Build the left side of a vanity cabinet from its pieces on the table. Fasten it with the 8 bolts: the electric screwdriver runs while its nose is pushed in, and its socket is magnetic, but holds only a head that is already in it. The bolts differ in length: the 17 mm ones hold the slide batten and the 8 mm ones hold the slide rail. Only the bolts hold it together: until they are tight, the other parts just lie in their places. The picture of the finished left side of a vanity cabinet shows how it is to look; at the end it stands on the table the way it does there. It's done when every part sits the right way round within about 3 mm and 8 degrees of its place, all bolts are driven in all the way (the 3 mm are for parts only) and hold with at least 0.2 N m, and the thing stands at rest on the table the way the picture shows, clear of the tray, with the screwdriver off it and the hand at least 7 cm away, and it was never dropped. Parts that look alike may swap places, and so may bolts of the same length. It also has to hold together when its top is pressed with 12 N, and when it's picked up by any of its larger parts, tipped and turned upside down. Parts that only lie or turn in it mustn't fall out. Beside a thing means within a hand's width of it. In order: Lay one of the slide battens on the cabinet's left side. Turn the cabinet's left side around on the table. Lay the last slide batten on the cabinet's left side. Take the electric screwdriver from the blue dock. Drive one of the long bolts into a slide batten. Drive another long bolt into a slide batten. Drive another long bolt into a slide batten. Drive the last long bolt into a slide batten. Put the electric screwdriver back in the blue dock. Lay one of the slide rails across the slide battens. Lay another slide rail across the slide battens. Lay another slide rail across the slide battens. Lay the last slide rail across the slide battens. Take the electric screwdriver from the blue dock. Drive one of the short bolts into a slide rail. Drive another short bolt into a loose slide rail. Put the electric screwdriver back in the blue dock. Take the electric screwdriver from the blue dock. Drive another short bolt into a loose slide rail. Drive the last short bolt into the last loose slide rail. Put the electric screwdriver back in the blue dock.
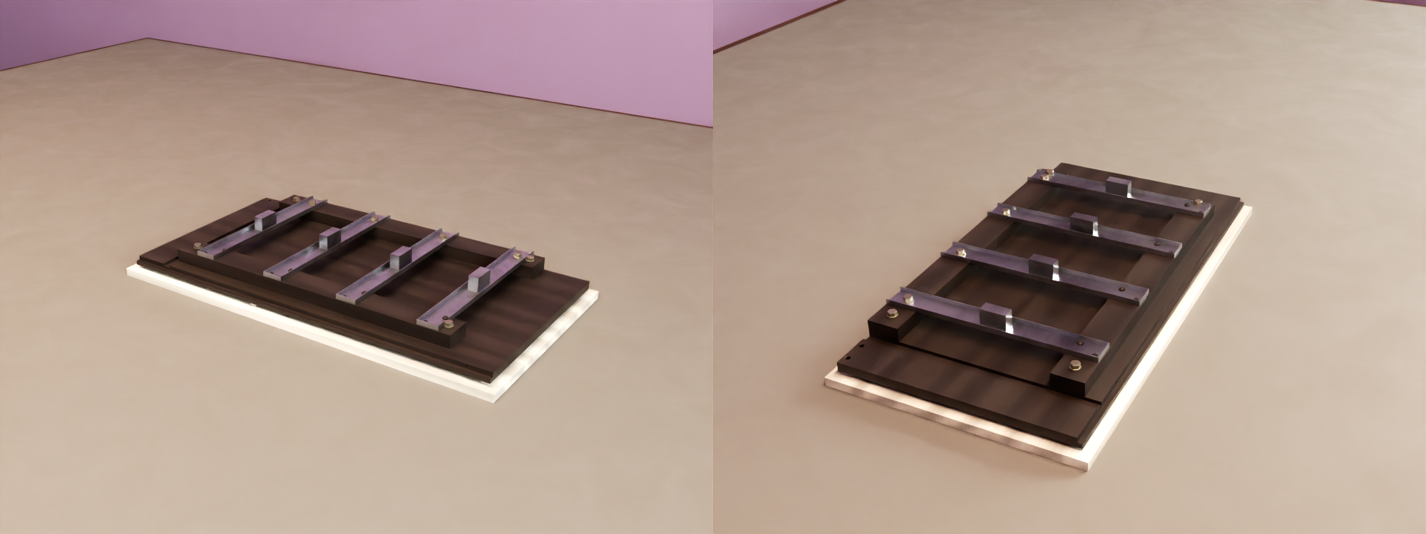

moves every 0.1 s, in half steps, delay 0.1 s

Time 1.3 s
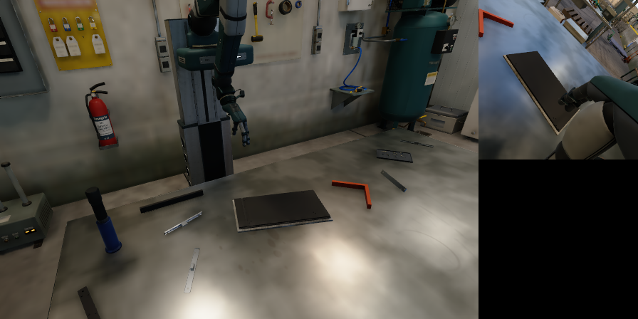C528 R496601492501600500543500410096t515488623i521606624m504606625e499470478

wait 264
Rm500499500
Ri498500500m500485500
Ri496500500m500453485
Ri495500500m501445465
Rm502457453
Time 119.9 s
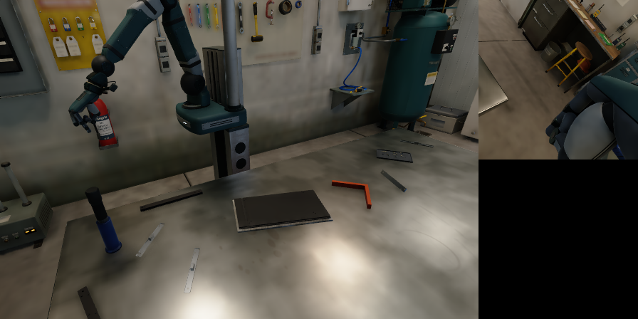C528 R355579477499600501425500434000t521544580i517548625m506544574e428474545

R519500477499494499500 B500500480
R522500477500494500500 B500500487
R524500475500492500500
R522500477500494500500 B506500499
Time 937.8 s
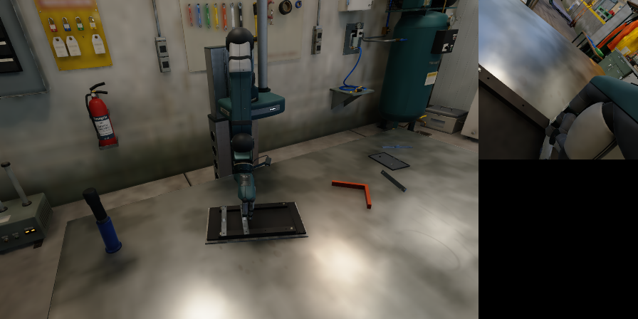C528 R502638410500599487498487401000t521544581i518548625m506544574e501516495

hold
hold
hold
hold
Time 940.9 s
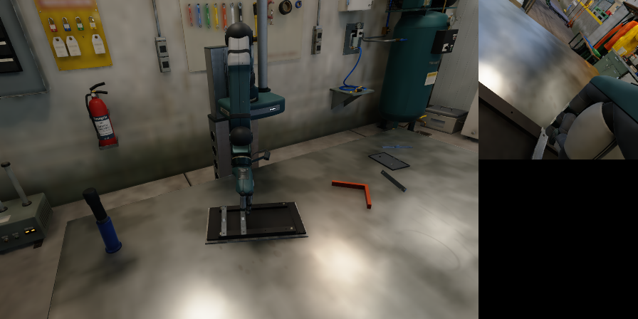C528 R498629412499599489495489401000t521544581i518548625m506544574e499509499

R439506546517512498500
R442508543516512499500
R455508534513508499500
R475506520
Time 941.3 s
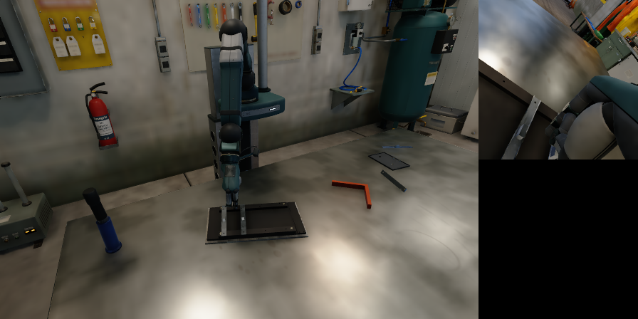C528 R487631421500600499487499401000t521544581i518548625m506544574e494507501

R490500507503502500500
hold
hold
hold
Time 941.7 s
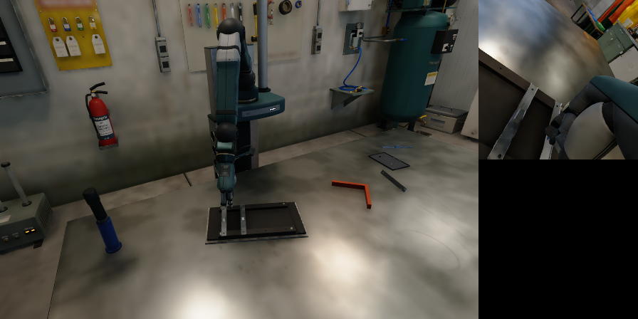C528 R486631422500600500486500401000t521544581i518548625m506544574e493506502

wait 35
R514502498500496500500
R537502496500492500500
R565502491500488500500
R588502489500484500500
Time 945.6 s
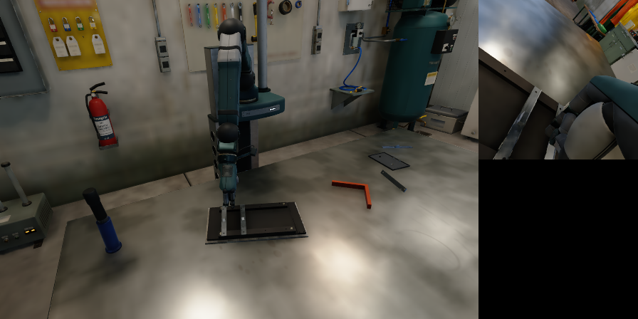C528 R493631421500600500491500400000t521544581i518548625m506544574e496507501

R604502491500480500500
R611500495500480500500
R610500498500480500500
R609502500500480500500
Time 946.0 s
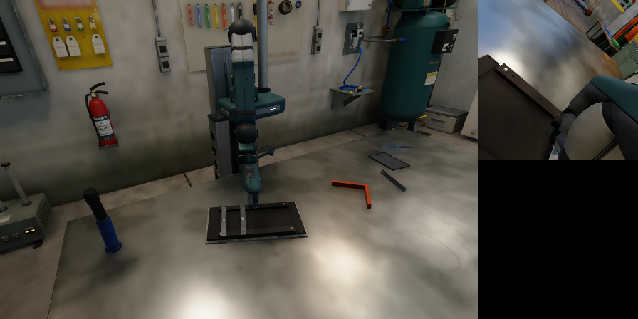C528 R515632420500600500506500400000t521544581i518548625m506544574e506508500

R609500505500480500500
R609496511500480500500
R610494515500480500500
R608496519500480500500
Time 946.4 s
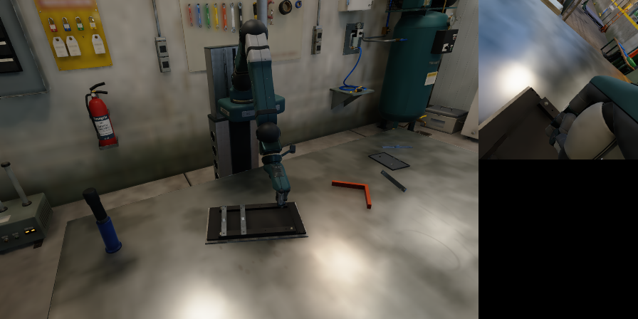C528 R534631421499600500519500402000t521544581i518548625m506544574e516508501

R607498524500480500500
R605498531499480499500
R603498535499482499500
R605496536501480499500
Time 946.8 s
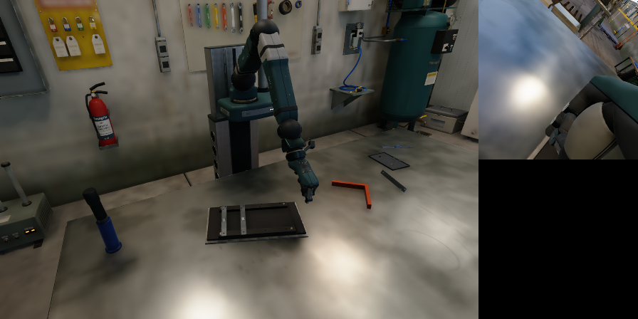C528 R555631426499600500533500406000t521544581i518548625m506544574e526509504

R606496538501480499500
R603502543500480500500
R599504547500480500500
R599502550500480500500
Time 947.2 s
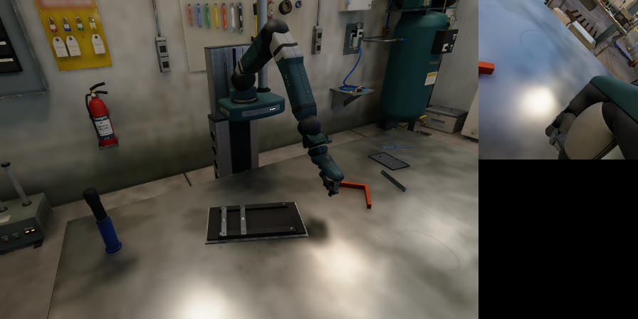C528 R576631434499600500546500411000t521544581i518548625m506544574e536510507

R599502553501482499500
R599502553501482499500
R596502556499480499500
R588500560499480499500
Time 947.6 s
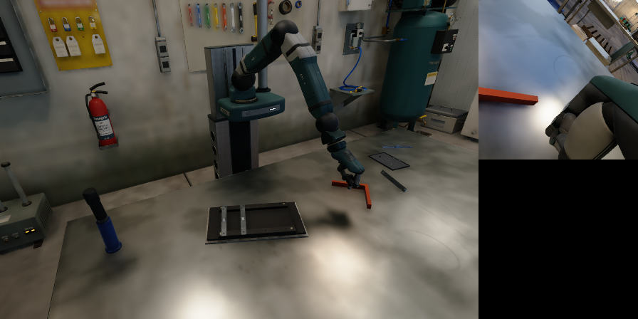C528 R598631445500600500560500420000t521544581i518548625m506544574e545511512

R584500567500480500500
R582500571500482500500
R582502571500482500500
R580500571500482500500
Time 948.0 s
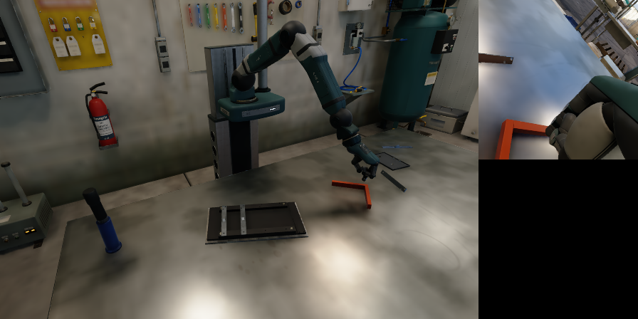C528 R613631457500600500569500428000t521544581i518548625m506544574e553512518

R566500562500484500500
R548500548500488500500
R529500531
hold
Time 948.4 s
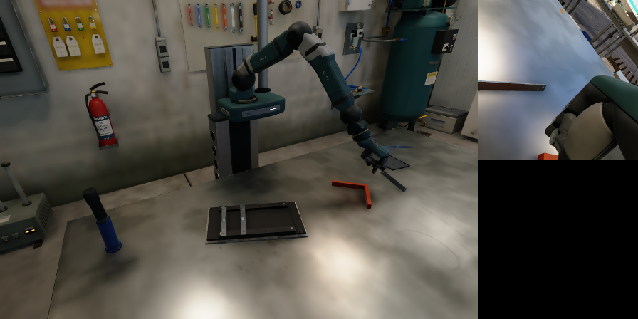C528 R626631469499600500577500436000t521544581i518548625m506544574e557512522

hold
hold
R501500501500500500500
hold
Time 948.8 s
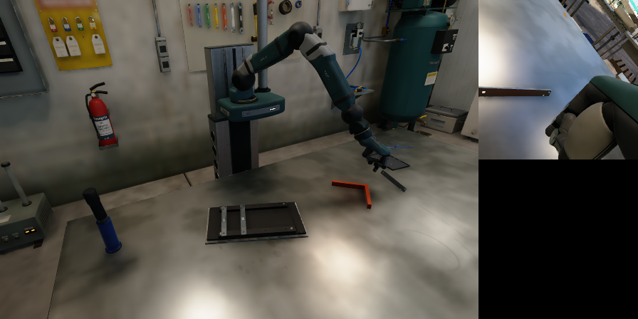C528 R626631470500600500577500436000t521544581i518548625m506544574e557512523

hold
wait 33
R504500502
R521502505497498497500
R541506511495494494500
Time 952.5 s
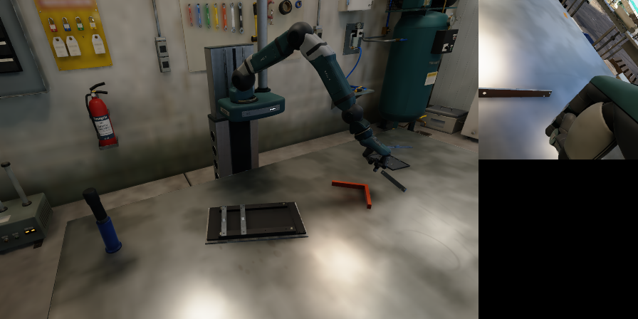C528 R629632470501600499577499437000t521544581i518548625m506544574e558513523

R560510518493490493500
R576514522493490490500
R584514528492488488500
R578514531493488490500
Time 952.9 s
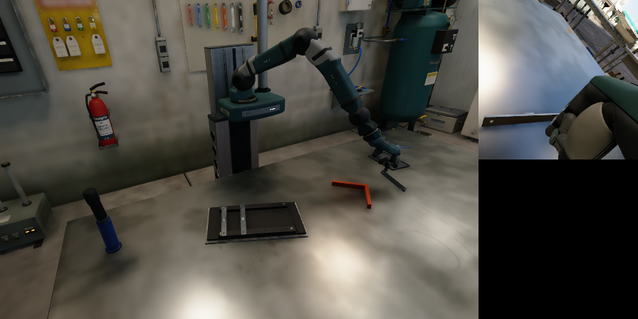C528 R643634474507600495581492442000t521544581i518548625m506544574e565520525

R561518528495492491500
R540524520496494493500
R521526511
R507524504
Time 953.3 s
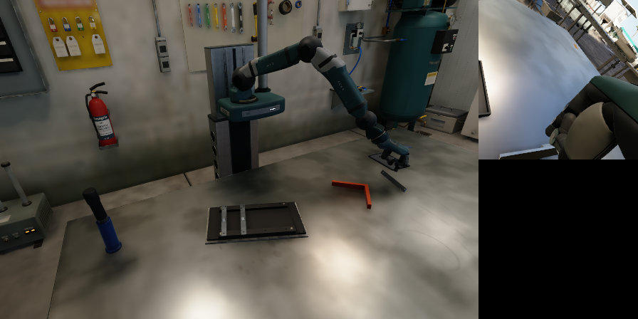C528 R653639478511599492584486447000t521544581i518548625m506544574e569527527

R501514501
hold
hold
hold
hold
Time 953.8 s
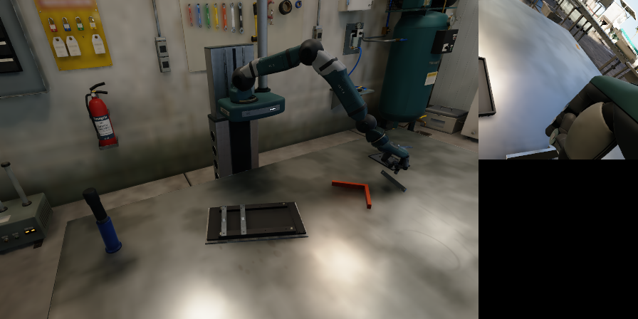C528 R653640478512599492583486447000t521544581i518548625m506544574e570528526

hold
R499502499
R497510497
R497514497
R497514497
R496510498
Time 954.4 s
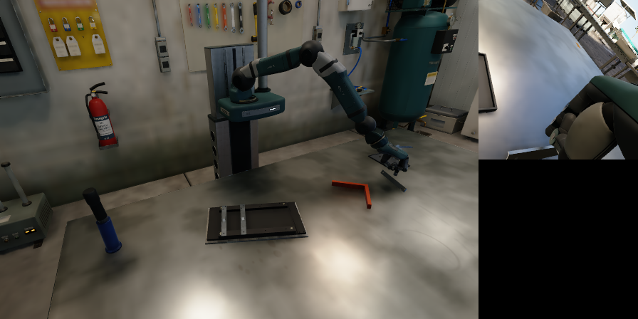C528 R652643477512599492583486447000t521544581i518548625m506544574e570530526

R493504498500502500500
R490500498
R487498498500502500500
R485498498
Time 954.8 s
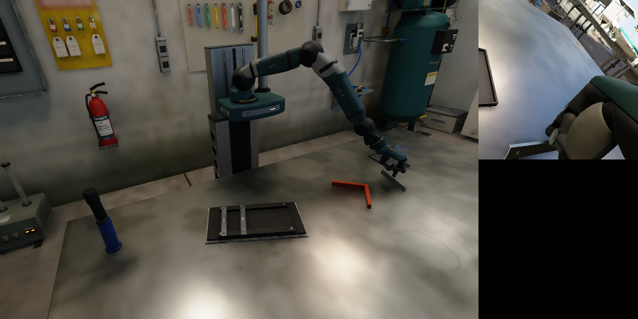C528 R650643477512599492583486446000t521544581i518548625m506544574e570529525

R480498496500502500500
R477500496500502500500
R477500496500502500500
R479500498500502500500
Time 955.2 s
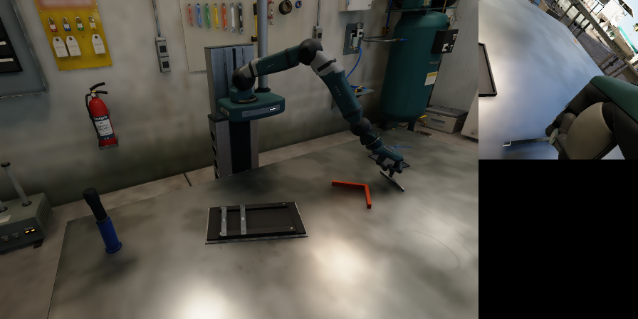C528 R646643476512599492582486444000t521544581i518548625m506544574e568527525

R485500498500502500500
R487498498
R494490497
R500478497
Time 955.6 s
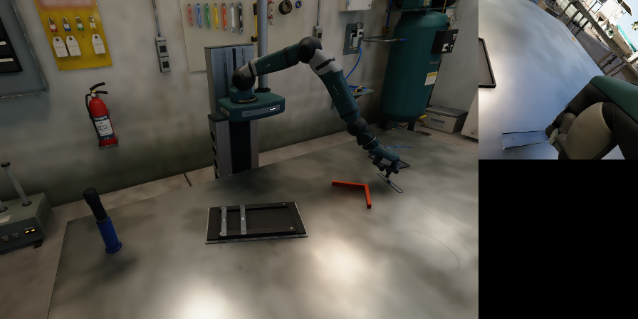C528 R644642476511599492582486444000t521544581i518548625m506544574e567525525

R501460499
R501448499
R500448500
R500462500
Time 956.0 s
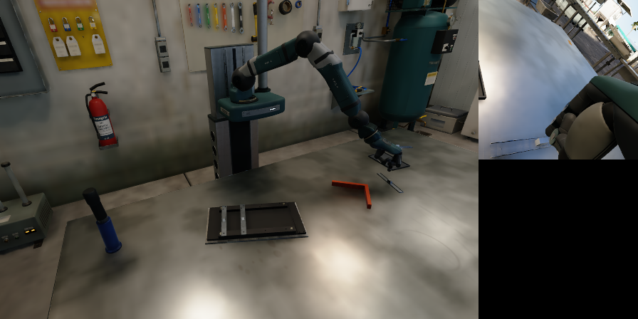C528 R644632476512599492582486444000t521544581i518548625m506544574e565519526

R500482500
hold
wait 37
R499500501
R494504508496500493500
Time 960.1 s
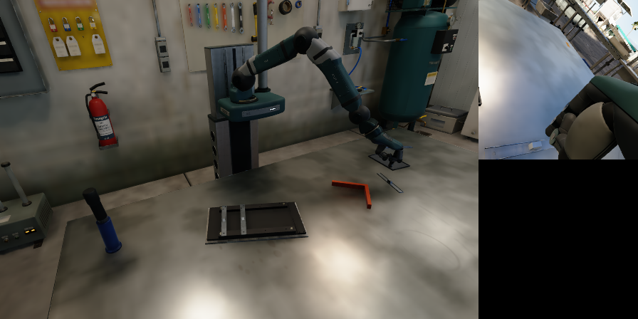C528 R644631476511599492582486444000t521544581i518548625m506544574e564517527

R488508517492500486500
R479514528485498478500
R473518533481498474500
R473522533483498472500
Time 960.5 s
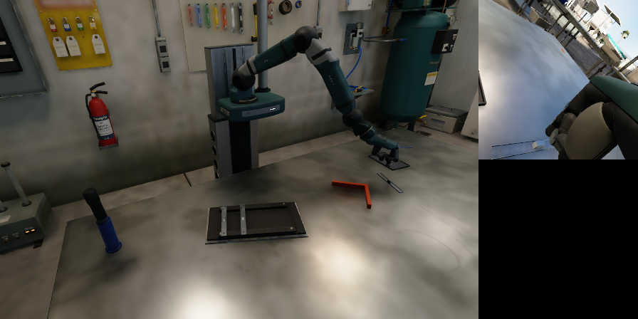C528 R641633480523596484580472446000t521544581i518548625m506544574e564517528

R476524530485498475500
R485532522489498483500
R491540514493498490500
R497542506
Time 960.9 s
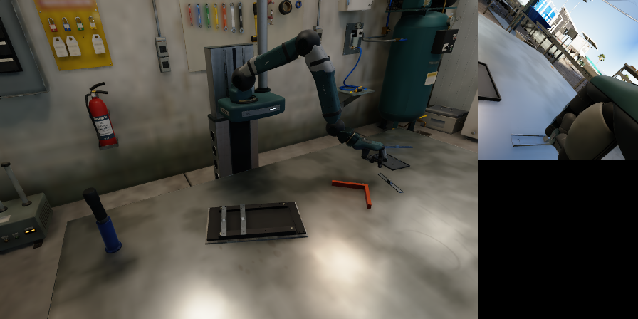C528 R638638485537590476575456450000t521544581i518548625m506544574e567523527

R499534501
R499520499
R497508500
hold
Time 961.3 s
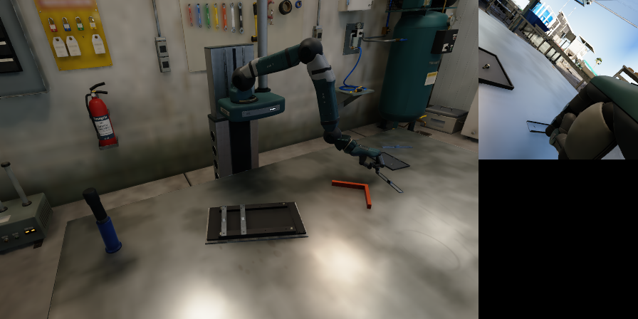C528 R638644485538589475574455451000t521544581i518548625m506544574e569527526

hold
hold
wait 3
R500506500
R500512500
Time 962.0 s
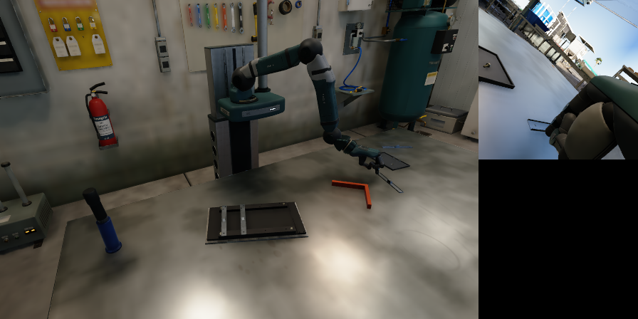C528 R637645485538589475575455451000t521544581i518548625m506544574e569528526

R501514499
R500514497
R503508500
R508504500
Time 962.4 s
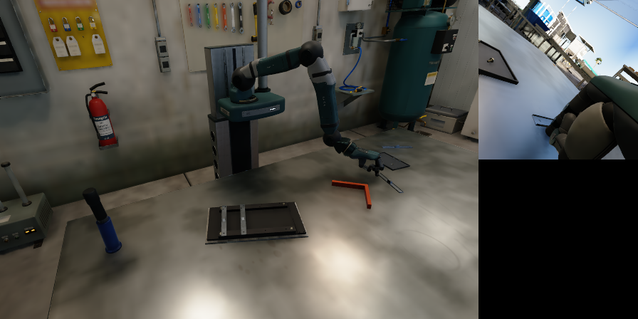C528 R638647485538589475574455451000t521544581i518548625m506544574e570530525

R515502502500498500500
R523502504i499501500
R532500505500496500500
R542500507500494500500
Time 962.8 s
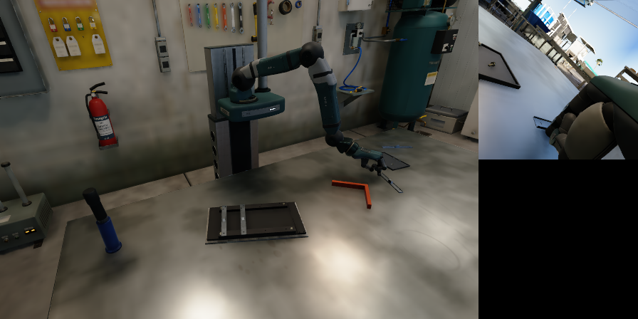C528 R642647485538589476575455452000t521544581i518546624m506544574e571531526

R547500503
R547500497500496500500
R546498493
R546498490500498500500
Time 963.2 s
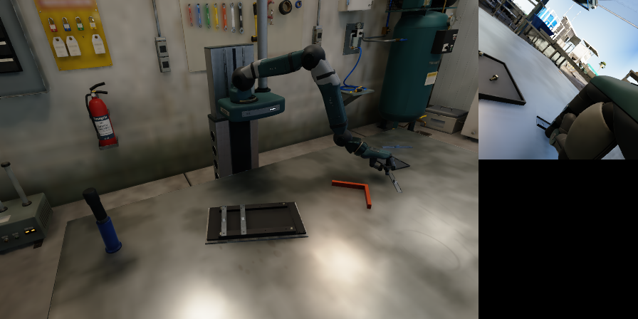C528 R653647485539589477577455455000t521544580i518545624m506544574e573534528

R543500487i499504501
R542498483
R540498479
R542500477
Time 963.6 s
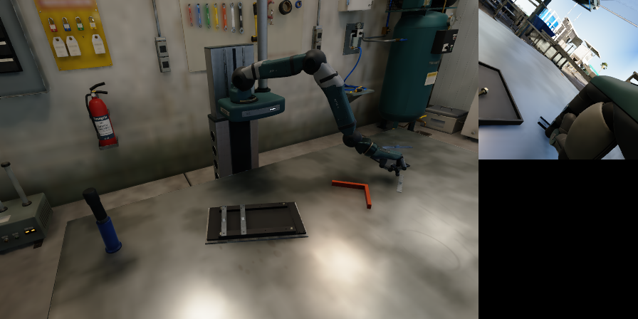C528 R662646481539589478577455455000t521544581i518546624m506544574e574539528

R539502474
R536500472i500502501
R531500469
R528502466499502499500
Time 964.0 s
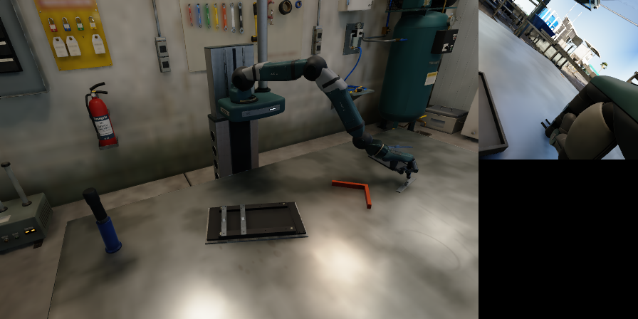C528 R669647475539589477577455455000t521544580i518547624m506544574e575545527

R525502463i499502501
R524500461500504500500
R521500458i499503501
R519500455499504499500
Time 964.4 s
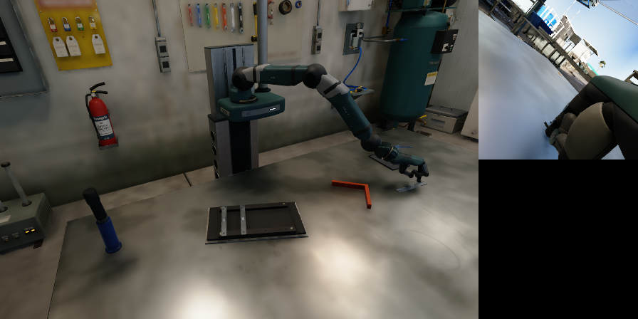C528 R674647468538589476576455453000t521544580i517547624m506544574e575553525

R513500455499504499500
R507500455500506500500
R504500455500506500500
R502502455499506499500
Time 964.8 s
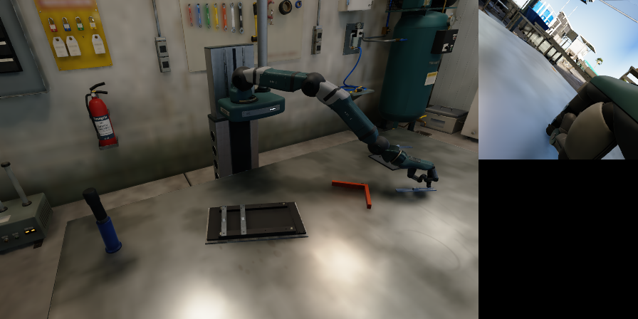C528 R676647457537589475574455450000t521544580i517549625m506544574e573561522

R499502455499506499500i500499500
R497502453500506500500
R492502453500506500500
R486502453500506500500
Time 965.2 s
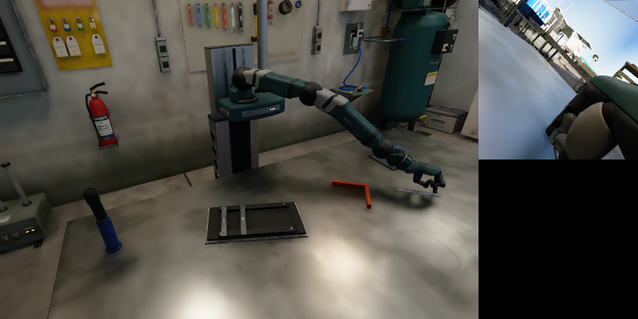C528 R675647449537589474572455448000t521544580i517548625m506544574e571570520

R482500457500506500500
R480498461499506499500
R479498465499506499500
R481498471i500499500
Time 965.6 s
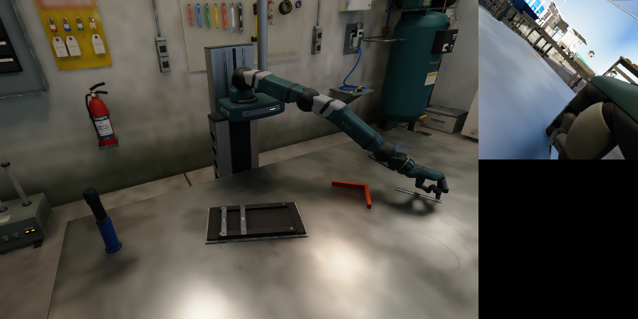C528 R671647440536589472569455444000t521544580i517548625m506544574e568574518

R491492484500502500500
R499484496
R501468501i500501500
R503452500
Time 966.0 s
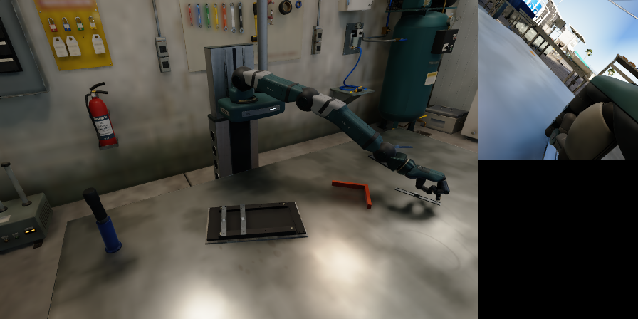C528 R670643439536589472569454444000t521544580i517546624m506544574e568570517

R501446499
R500452500i500502501
R499470501i500502501
hold
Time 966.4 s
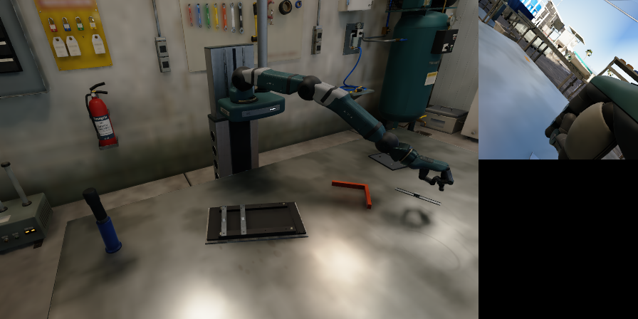C528 R671634439536589472569454444000t521544580i518547624m506544574e569559516

R500498500
hold
hold
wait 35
R502500511500498500500
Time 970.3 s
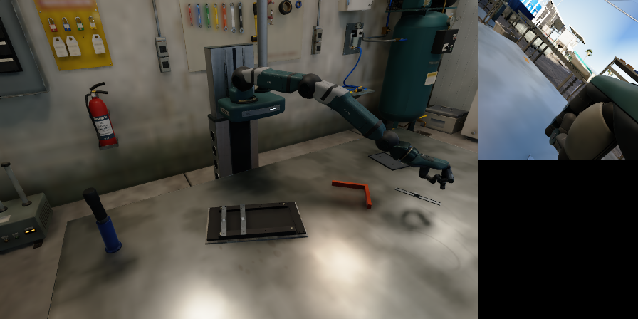C528 R671634439536589472569455444000t521544580i518547624m506544574e569559516

R507500531501496501500
R515500557503492503500
R523498580503488506500
R529496593503486506500
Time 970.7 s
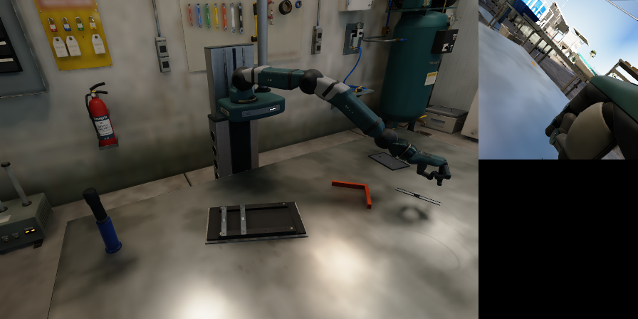C528 R674634450535590474573456447000t521544580i518547624m506544574e571552519

R530498600505486506500
R526502601505486506500
R523504601504486507500
R522504603504486507500
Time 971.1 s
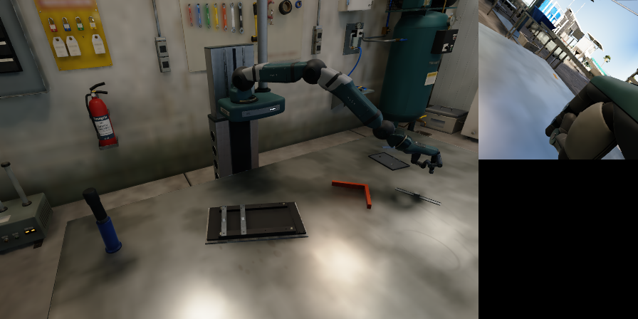C528 R680634473533592481580462455000t521544580i518547624m506544574e575545527

R520504604504486507500
R519504605504486507500
R519504605504486507500
R512504598503486506500
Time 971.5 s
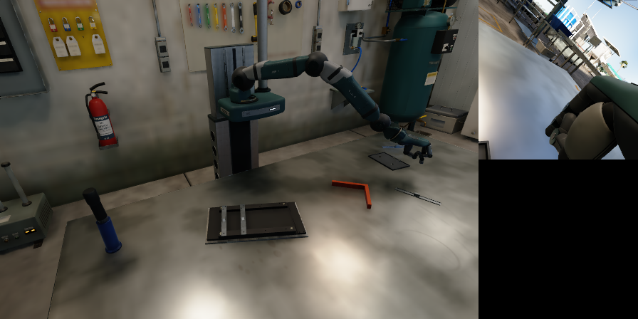C528 R683635495530594487587467462000t521544580i518547624m506544574e578539535

R506508582503488506500
R502518561501492504500
R500530535501496501500
R499538517
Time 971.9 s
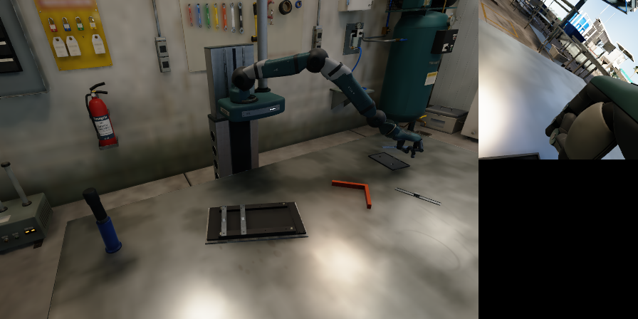C528 R683640505529595489589469467000t521544580i518547624m506544574e580539540

R498536504
R500526500
R500514500
R500502500500500500500
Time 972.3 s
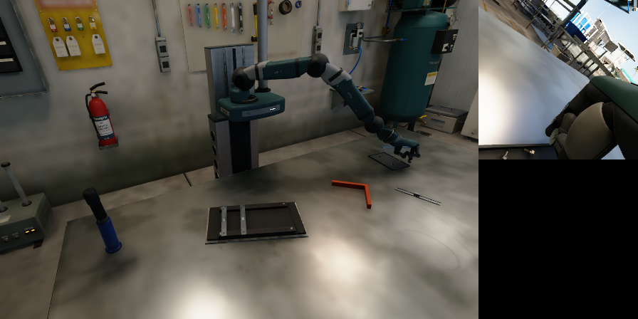C528 R684645506529595489589469467000t521544580i518547624m506544574e581543540

hold
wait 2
R500502500
R501508501
R501512501
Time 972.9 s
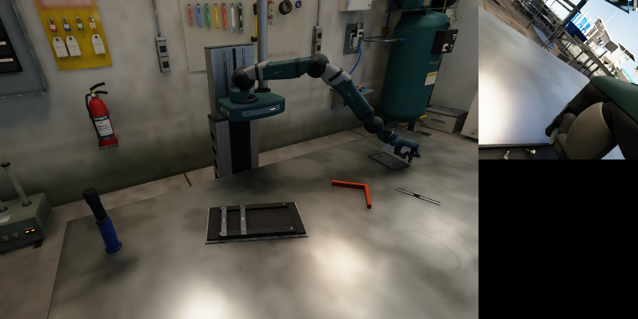C528 R684645506529595489589469467000t521544580i518547624m506544574e581544540

R503514500
R503510500
hold
Ri499501500
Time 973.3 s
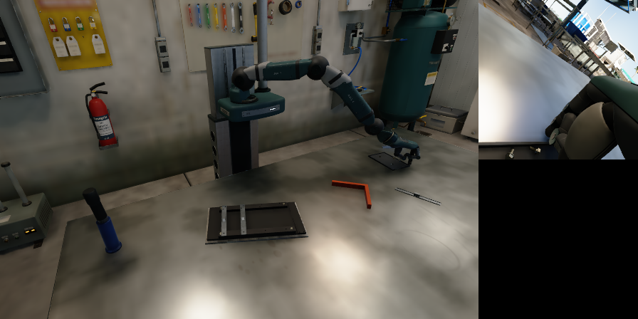C528 R684647506529595489589469467000t521544580i518546624m506544574e581546540

hold
Ri499502501
hold
R497506500
R496506498i499503501
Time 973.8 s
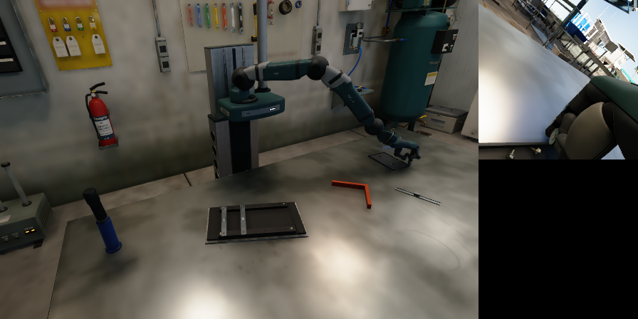C528 R684647506530595489589468467000t521544580i517547624m506544574e581545540

R492506497i499502501
R489506494
R488506492
R489506494501502501500
